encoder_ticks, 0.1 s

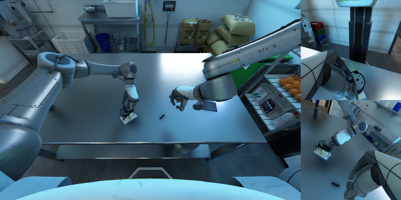R joints 108 66 -118 135 -138 31 -95, 450 -129 201, -4 10 -99, 80 61 3, 0, tips 18 39 122, 19 62 124, 7 47 80, -11 43 72. L joints 77 34 -104 62 -49 94 84, 507 152 95, -34 43 -84, 77 63 2, 2, tips 17 -36 123, 19 -63 123, 7 -47 77, -11 -44 68. Torso joints 731. Base. Head 0 52. Camera 132 -1 663, 61 0 -79, 0 -100 0
3280,2793,700,3579,480,2399,964,0,18,39,122,19,62,124,7,47,80,-11,43,72,2923,2430,867,2749,1493,3116,2999,2,17,-36,123,19,-63,123,7,-47,77,-11,-44,68,731,0,0,2048,2048,2640

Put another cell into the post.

3281,2793,700,3579,480,2399,964,0,18,40,122,19,62,124,6,47,80,-11,43,72,2915,2484,898,2821,1481,3057,2967,0,18,-44,120,20,-57,120,7,-48,74,-11,-45,65,731,0,0,2048,2048,2640
